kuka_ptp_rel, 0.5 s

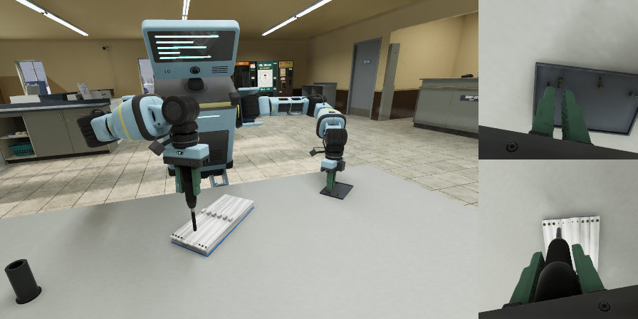R joints 120 16 -79 75 -95 101 94, 589 -80 203, 3 -2 -100, -59 -81 0, 34. L joints 136 88 -124 108 -94 72 -130, 398 499 35, 1 -2 -100, -48 87 -2, 10. Torso joints 371. Base. Camera 1173 -84 474, -92 23 -32, 25 97 -4

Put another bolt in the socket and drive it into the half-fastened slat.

R: PTP_REL {A1 -0.49, A2 -0.02, A3 -0.22, A4 -0.17, A5 -0.17, A6 -0.35, A7 -0.16}
R: GRIP(0.2)
L: PTP_REL {A1 -1.99, A2 4.68, A3 -0.96, A4 4.58, A5 -6.17, A6 -8.04, A7 0.67}
SET_torso({t1 3.2})
